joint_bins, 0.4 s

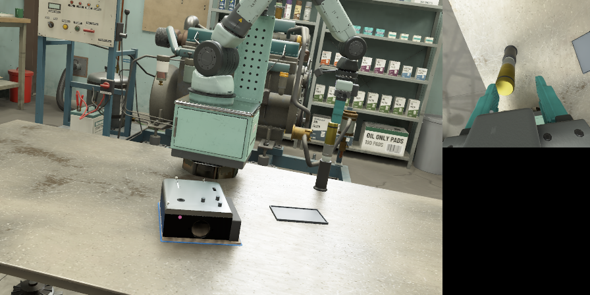R joints -70 26 25 116 -15 43 15, -2 385 254, -1 -2 -100, 100 -3 -1, 58. Camera 1536 284 501, -95 -16 -26, -20 97 14

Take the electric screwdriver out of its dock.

130 127 142 132 118 126 131 157
